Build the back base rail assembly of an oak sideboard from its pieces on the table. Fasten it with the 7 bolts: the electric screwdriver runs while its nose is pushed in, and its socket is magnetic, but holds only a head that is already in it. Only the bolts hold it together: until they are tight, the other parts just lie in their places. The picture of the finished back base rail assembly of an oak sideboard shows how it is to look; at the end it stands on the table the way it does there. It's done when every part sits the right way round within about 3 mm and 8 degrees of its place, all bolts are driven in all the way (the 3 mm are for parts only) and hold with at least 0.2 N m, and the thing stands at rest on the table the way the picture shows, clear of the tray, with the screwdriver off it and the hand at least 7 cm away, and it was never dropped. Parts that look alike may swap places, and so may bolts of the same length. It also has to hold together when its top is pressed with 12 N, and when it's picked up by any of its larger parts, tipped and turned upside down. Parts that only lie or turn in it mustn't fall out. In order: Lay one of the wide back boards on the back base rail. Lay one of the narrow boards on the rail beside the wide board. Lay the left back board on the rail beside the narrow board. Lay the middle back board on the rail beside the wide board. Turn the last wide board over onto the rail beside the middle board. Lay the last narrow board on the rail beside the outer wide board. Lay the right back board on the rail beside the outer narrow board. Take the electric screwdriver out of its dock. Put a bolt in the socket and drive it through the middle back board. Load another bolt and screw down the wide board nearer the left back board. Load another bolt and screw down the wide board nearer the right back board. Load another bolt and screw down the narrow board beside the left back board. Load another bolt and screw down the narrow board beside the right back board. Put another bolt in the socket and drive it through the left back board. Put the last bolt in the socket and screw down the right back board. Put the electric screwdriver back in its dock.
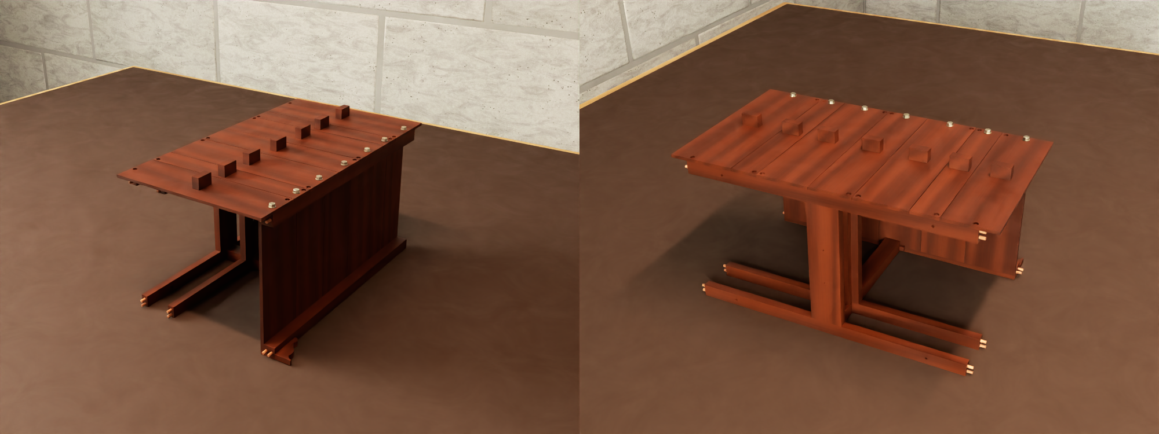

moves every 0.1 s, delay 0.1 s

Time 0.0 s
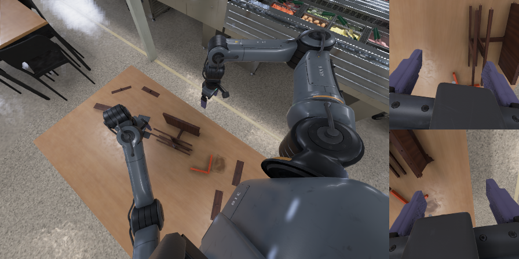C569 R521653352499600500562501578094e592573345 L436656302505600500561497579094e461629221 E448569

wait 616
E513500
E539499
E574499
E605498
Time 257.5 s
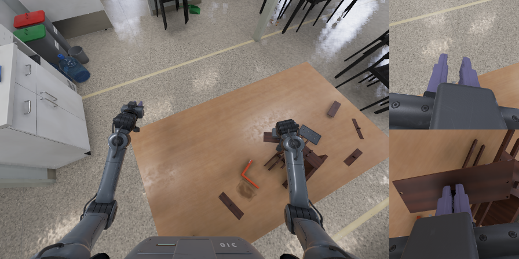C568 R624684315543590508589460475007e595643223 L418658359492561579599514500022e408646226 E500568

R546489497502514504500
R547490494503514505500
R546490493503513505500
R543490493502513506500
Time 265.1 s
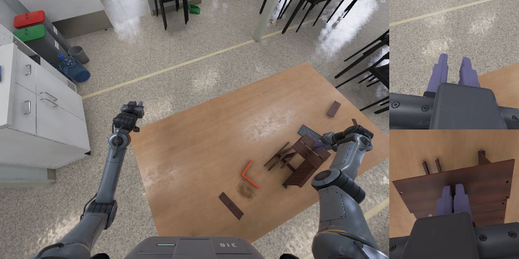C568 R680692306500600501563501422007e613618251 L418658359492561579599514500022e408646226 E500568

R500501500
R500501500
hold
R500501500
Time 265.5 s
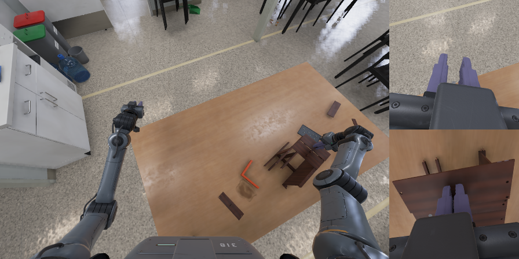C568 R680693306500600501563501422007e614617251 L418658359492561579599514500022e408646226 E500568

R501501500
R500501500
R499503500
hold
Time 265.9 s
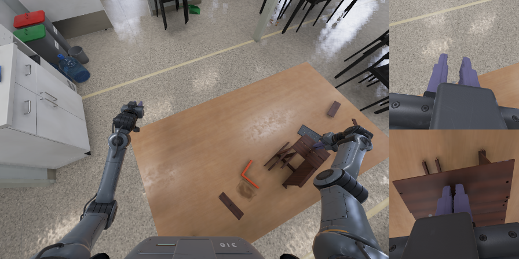C568 R680694306500600501563501422007e614617251 L418658359492561579599514500022e408646226 E500568

R500502500
R500503500
hold
R500503500501500500500
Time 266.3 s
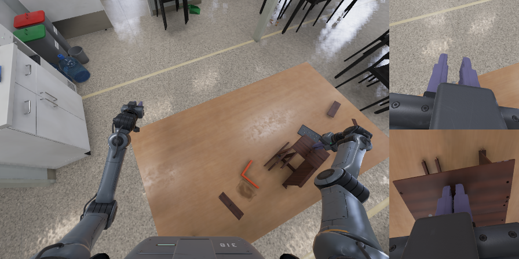C568 R680694306499600501563501422007e614616252 L418658359492561579599514500022e408646226 E500568

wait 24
R500503500
hold
R500504500
hold
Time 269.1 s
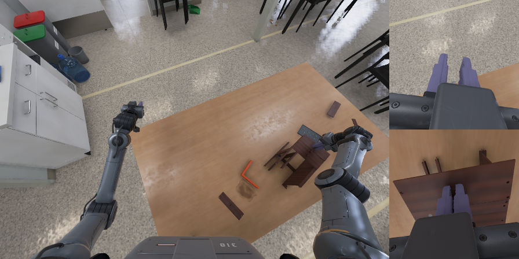C568 R680694306499600501563502423007e615616252 L418658359492561579599514500022e408646226 E500568

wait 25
R500503500
R500502500
R500501500
R500500500
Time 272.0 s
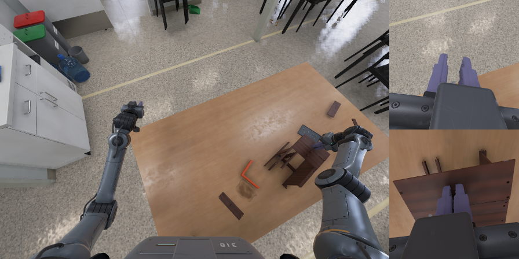C568 R680694306499600501563502423007e615616252 L418658359492561579599514500022e408646226 E500568

R501499500
hold
R500499500
hold
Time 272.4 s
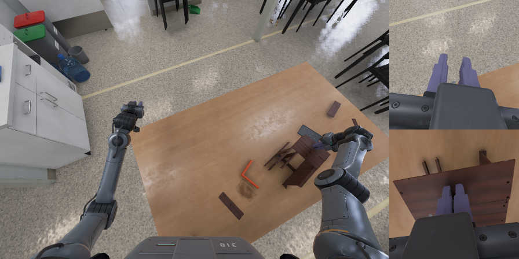C568 R680693306499600502563502423007e615616252 L418658359492561579599514500022e408646226 E500568

hold
R500500500
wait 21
R500499500
R500499500501500501500
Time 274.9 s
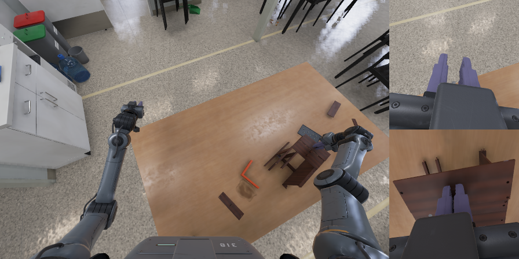C568 R680693306499600502563502422007e614617251 L418658359492561579599514500022e408646226 E500568

R500499500
R501499500501501500500
hold
hold
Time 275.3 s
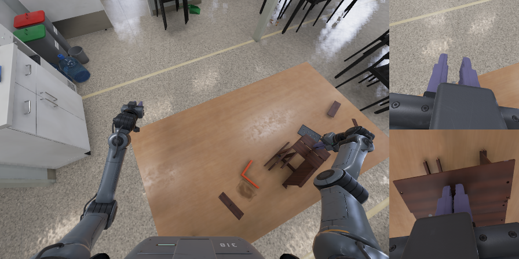C568 R680693306499600503562503422007e614617251 L418658359492561579599514500022e408646226 E500568

R499501501
R499502501
R499503500
R500503500
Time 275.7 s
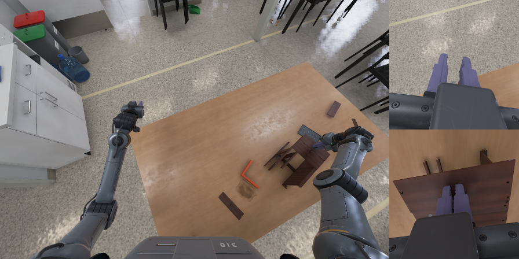C568 R680693306499600503562503422007e614617251 L418658359492561579599514500022e408646226 E500568

R500503500
R500504500
hold
hold
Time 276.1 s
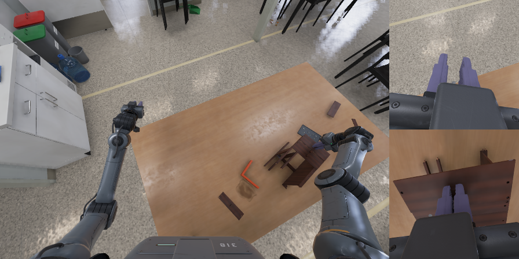C568 R680693306498600503562503422007e615616252 L418659359492561579599514500022e408646226 E500568

hold
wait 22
R499503499
R499502499
R500500499
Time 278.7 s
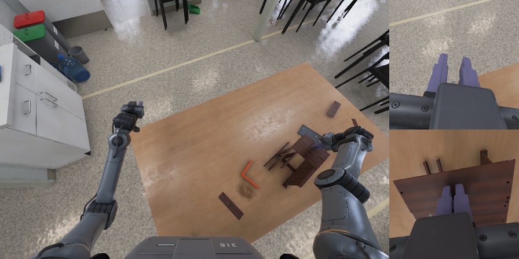C568 R680693306499600503563503422007e614617251 L418658359492561579599514500022e408646226 E500568

hold
R500499500
hold
R500499500
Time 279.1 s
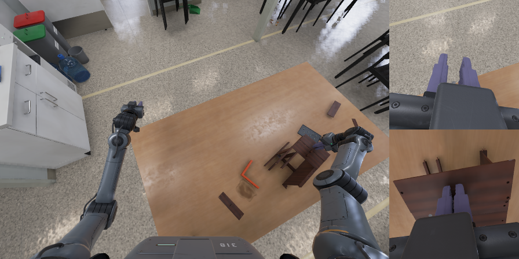C568 R680693306499600503562503422007e614617251 L418658359492561579599514500022e408646226 E500568

hold
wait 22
R500499500
hold
hold
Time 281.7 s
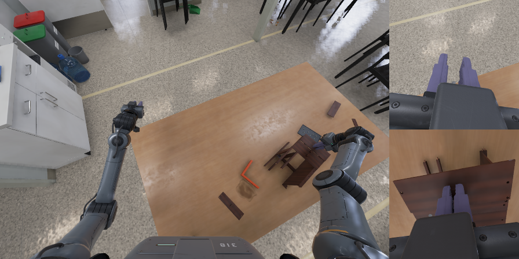C568 R680693306499600503562503422007e614617251 L418658359492561579599514500022e408646226 E500568

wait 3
R500501500
R500502500
R500502500
R501502501
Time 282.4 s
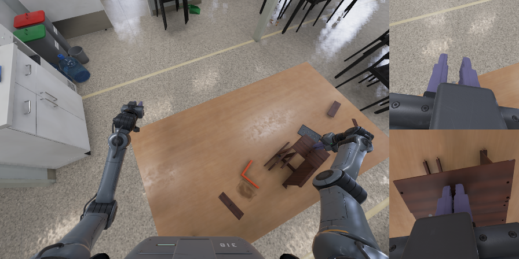C568 R680693306499600503562503422007e614617251 L418658359492561579599514500022e408646226 E500568

hold
hold
R500501500
hold
